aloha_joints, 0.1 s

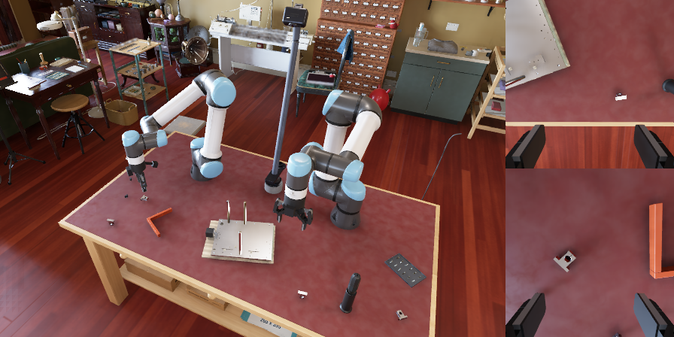R joints -41 -11 132 121 89 -5, 415 -551 136, 0 1 -100, 59 81 1, 85. L joints 4 -6 101 95 90 4, 498 260 314, 2 0 -100, 0 100 0, 85. Camera 1371 488 1252, -72 -33 -61, -42 91 2
[0.062, -0.103, 1.756, 1.654, 1.569, 0.062, 1.00, -0.717, -0.187, 2.304, 2.108, 1.560, -0.091, 1.00]

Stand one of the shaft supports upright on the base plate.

[0.063, -0.102, 1.755, 1.653, 1.570, 0.063, 1.00, -0.789, -0.127, 2.353, 2.230, 1.572, -0.102, 1.00]
